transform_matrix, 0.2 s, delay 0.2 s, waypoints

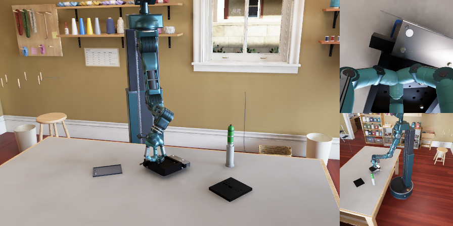R 503 -69 818, -1 0 -100, -30 95 1, 0, tips 0 -6 137, 7 4 139, -6 4 139. Base. Camera 1959 -369 1548, -92 24 -30, 26 96 -3
matrix: -0.954 -0.300 -0.009 0.503 -0.300 0.954 0.003 -0.069 0.008 0.006 -1.000 0.818; gripper: 0.000; thumb: 0.000 -0.006 0.137; index: 0.007 0.004 0.139; middle: -0.006 0.004 0.139
base: 0.000 0.000 0.000

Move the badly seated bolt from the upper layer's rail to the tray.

matrix: -0.954 -0.300 -0.005 0.502 -0.300 0.954 0.006 -0.069 0.003 0.007 -1.000 0.817; gripper: 0.001; thumb: 0.000 -0.003 0.135; index: -0.001 -0.001 0.131; middle: 0.002 0.000 0.131
